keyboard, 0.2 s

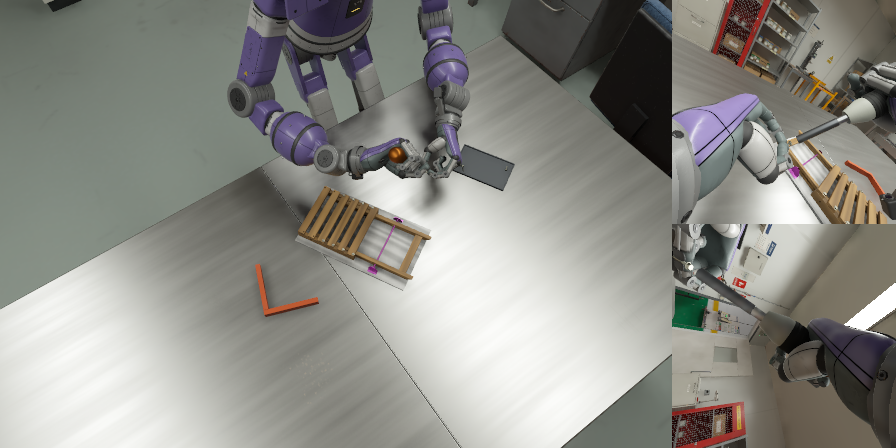R 162 857 545, 65 -6 -76, 62 -53 57, 0, tips 36 65 102, 20 37 70, 6 35 69, -9 32 63. L 194 996 639, -71 39 -59, -62 6 78, 0, tips 18 -41 106, 19 -53 108, 6 -45 63, -10 -43 56. Base. Camera 1100, -3 89 45, 100 3 0

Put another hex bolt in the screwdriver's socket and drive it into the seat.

R> f1 w1 thumb 1 -1 0
